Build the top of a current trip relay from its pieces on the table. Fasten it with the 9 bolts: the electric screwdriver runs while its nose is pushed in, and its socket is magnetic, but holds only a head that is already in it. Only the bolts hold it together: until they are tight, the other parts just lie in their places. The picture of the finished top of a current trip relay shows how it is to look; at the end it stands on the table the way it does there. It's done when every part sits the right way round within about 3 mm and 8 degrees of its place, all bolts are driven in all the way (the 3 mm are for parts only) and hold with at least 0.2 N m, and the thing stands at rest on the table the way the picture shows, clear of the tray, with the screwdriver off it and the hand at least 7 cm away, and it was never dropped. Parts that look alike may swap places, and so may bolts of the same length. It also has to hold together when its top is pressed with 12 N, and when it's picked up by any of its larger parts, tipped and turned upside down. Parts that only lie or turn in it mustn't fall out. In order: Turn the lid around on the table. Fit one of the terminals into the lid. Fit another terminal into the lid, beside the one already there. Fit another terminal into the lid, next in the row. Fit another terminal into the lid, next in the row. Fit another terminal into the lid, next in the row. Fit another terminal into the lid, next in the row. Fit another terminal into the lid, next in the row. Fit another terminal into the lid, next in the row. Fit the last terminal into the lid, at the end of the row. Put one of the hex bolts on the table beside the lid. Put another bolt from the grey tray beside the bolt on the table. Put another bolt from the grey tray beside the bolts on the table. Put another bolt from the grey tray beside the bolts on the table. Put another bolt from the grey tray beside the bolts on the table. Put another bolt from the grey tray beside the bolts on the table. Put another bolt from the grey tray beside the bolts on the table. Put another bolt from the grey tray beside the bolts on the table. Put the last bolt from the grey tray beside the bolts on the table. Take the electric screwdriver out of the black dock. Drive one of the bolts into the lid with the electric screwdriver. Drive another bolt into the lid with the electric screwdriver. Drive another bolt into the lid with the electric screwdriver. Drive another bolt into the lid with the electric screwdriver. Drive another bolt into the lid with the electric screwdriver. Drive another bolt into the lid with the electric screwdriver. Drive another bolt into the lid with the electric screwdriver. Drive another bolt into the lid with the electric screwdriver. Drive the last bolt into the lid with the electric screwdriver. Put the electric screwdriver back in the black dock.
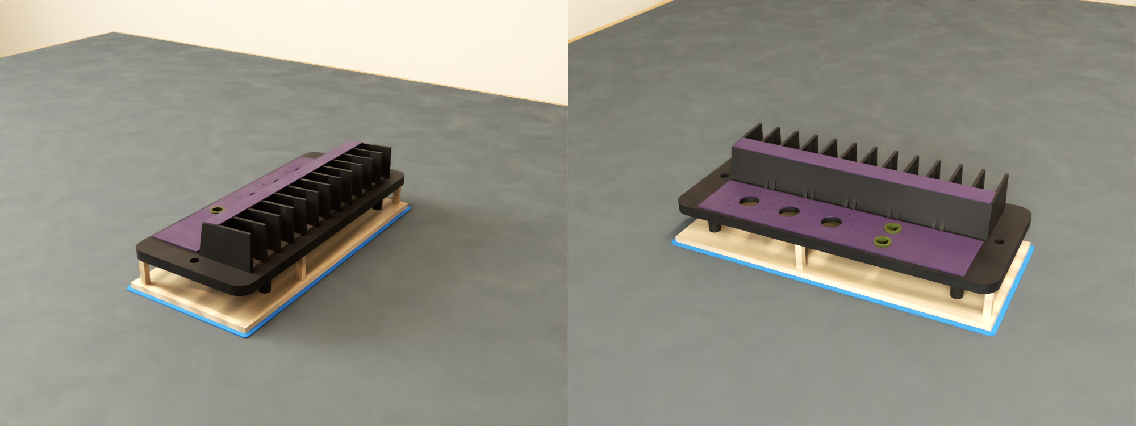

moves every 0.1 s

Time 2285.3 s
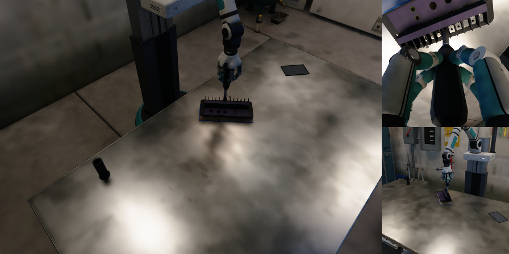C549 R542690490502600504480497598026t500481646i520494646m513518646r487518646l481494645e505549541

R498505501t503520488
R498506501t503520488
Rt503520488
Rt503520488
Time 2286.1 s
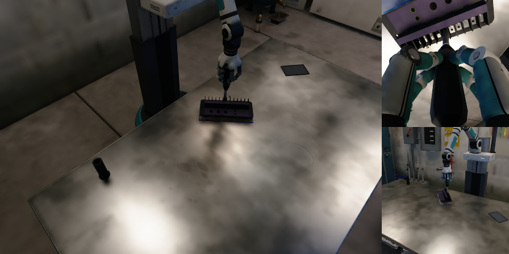C549 R542691490502600504480497598026t500481646i520494646m513518646r487518646l481494645e505549541

R498505502t503520488r528475474
Rt503520488
R498505502t503520488
Rt503520488
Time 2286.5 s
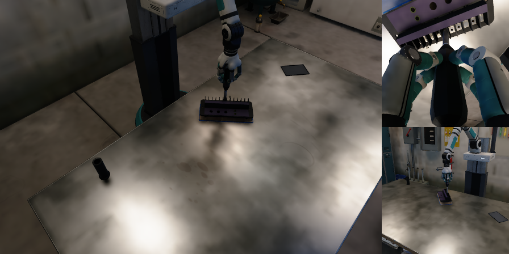C549 R542691490502600504480497598026t500481646i520494646m513518646r487518646l481494645e505549541

R498505502t503520488
Rt503520488
R498505502t503520488
Rt503520488i469525472m474471471r522471474l528497484
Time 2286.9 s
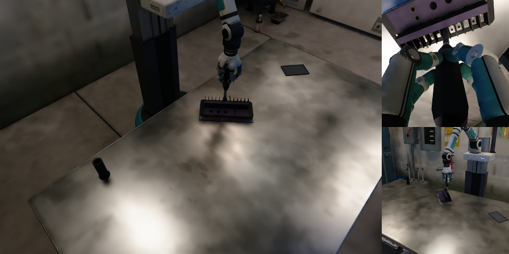C549 R542691490502600503479497598027t500481646i518487646m520513645r496522645l481501645e505549541

R498506502t503520489i470529472m469474472r516469476l528491485
Rt503519489i471532472m467477472r512468477l527488485
Rt504519489i472533472m465478473r509466477
Rt500523485i468515476m474475477r515467475l529511477
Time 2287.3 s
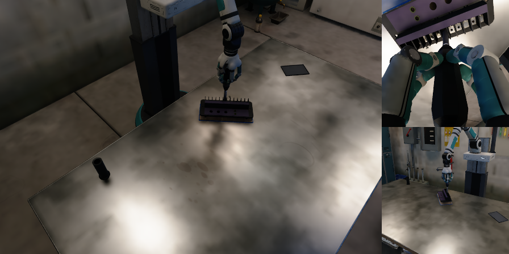C549 R542691490501600503480497598026t500481646i518493645m513517645r488520647l486486644e506549541

Ri469509478m483470477r524471474l523527477
Rt499523485i470503479m490466477r532474473l519533479
R498506501t499522486i470503479m490465476r533474472l519533478
Rt499521486i469506478r527470472l522530477
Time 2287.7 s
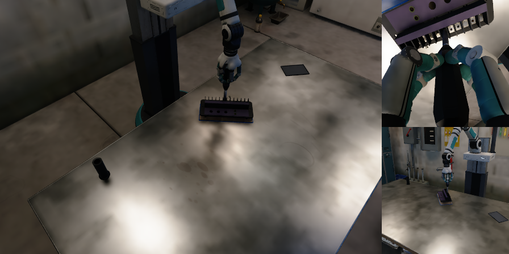C549 R542691490501600504480496598027t500483645i516490645m518515646r492524647l485491644e505550541

Rt499520487i470511478m475473476r516465473l523521478
Rt499518488i477517482m466479476r506463477l522503485
Rt499517489i478520481m463487480r499463480l520490490
Ri479520482m463489481r498463481l520488491
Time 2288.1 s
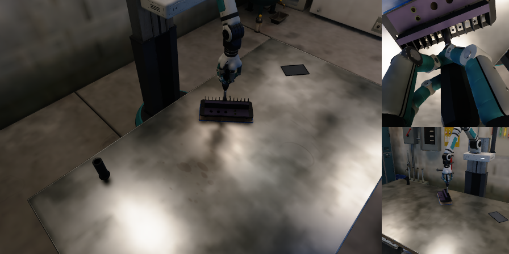C549 R543692490502600503480497598031t500485643i510484643m529503642r509526642l487510639e506550541

Rm462490481l521488490
Rt500509495i488508492m480491491r503480491l511498495
R497501502499500501500t500501500i499500500m501499500r502500500l501502499
R498498503498500502500t500501500i500500499r502501500l501502499
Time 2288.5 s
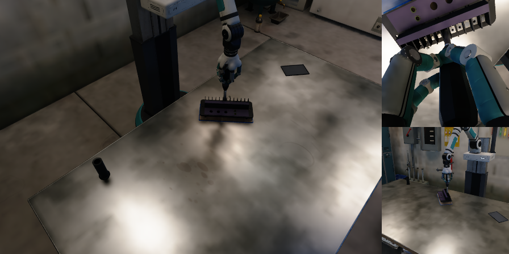C549 R543692490502600503480498598033t500483644i511483643m529504643r507527643l486508641e506549541

R498496503498500502500t500500499i500501499m500500499r501501499l500501499
R498496502498500501500t500502499i498502499m498499499r500499499l501501499
R497498501t500501499i498502499m498499499r500499499
Rt500498499i501501499m501502499r498502499l498500499
